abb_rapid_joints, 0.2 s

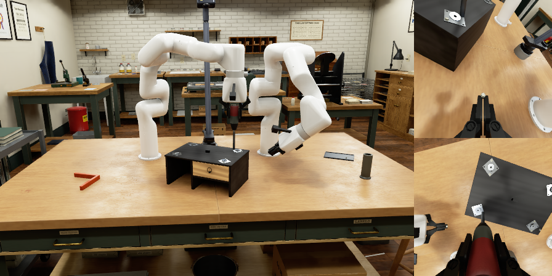R joints 38 13 16 88 -5 80 66, 402 92 309, 1 -1 -100, -21 -98 1, 36. L joints -5 8 -10 133 35 82 -123, 370 279 123, -38 -67 -64, -91 14 40, 2. Camera 1756 -84 585, -96 4 -27, 5 100 -1
T_ROB_R: MoveAbsJ [37.8,13.3,15.9,87.7,-4.8,79.7,66.2], vmax, fine, tool0;
T_ROB_R: g_MoveTo 35.7;
T_ROB_L: MoveAbsJ [-4.8,8.0,-10.2,133.4,34.7,81.6,-123.0], vmax, fine, tool0;
T_ROB_L: g_MoveTo 1.8;

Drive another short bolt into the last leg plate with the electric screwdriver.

T_ROB_R: MoveAbsJ [37.6,12.9,15.8,89.5,-4.7,77.9,66.2], vmax, fine, tool0;
T_ROB_R: g_MoveTo 0.0;
T_ROB_L: MoveAbsJ [-3.7,6.0,-7.9,137.7,41.2,82.6,-127.9], vmax, fine, tool0;
T_ROB_L: g_MoveTo 0.0;
